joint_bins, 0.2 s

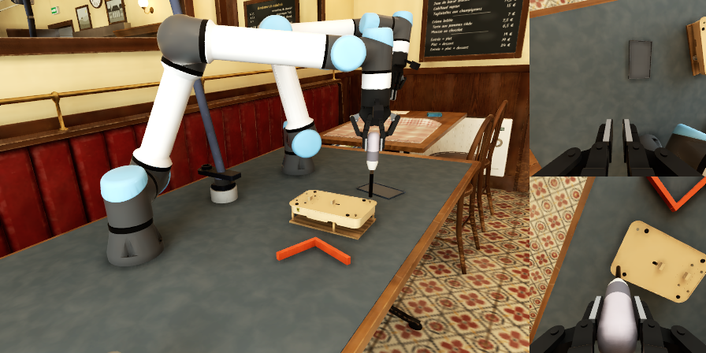R joints 34 26 72 98 89 98, 540 75 1010, -1 0 -100, -89 -45 1, 33. L joints -45 -14 103 78 80 -63, 428 538 1092, -1 -26 -97, -29 -93 25, 11. Camera 913 -887 1257, -59 74 -32, 79 61 -6

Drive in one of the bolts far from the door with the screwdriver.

129 127 131 132 128 128 70 128 128 128 128 128 128 33
